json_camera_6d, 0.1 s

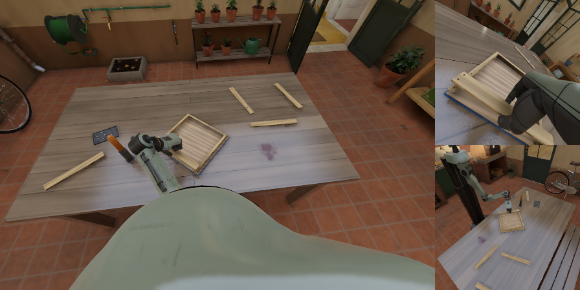R -238 29 890, 2 54 84, 60 -68 43, 17, tips 20 30 148, 20 80 150, 8 54 76, -13 51 68. Base. Head -12 57. Camera 836, 0 -55 -84
{"arm": {"position": [-0.238, 0.029, 0.890], "rotation": [-0.801, -0.494, 0.337, 0.598, -0.678, 0.428], "gripper": 0.017, "thumb": [0.020, 0.030, 0.148], "index": [0.020, 0.080, 0.150], "middle": [0.008, 0.054, 0.076], "ring": [-0.013, 0.051, 0.068]}, "base": [0.000, 0.000, 0.000], "head": [-0.216, 0.990]}

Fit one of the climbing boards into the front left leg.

{"arm": {"position": [-0.238, 0.037, 0.902], "rotation": [-0.807, -0.483, 0.339, 0.590, -0.683, 0.431], "gripper": 0.003, "thumb": [0.021, 0.038, 0.147], "index": [0.021, 0.073, 0.149], "middle": [0.008, 0.053, 0.076], "ring": [-0.013, 0.051, 0.068]}, "base": [0.000, 0.000, 0.000], "head": [-0.216, 0.990]}
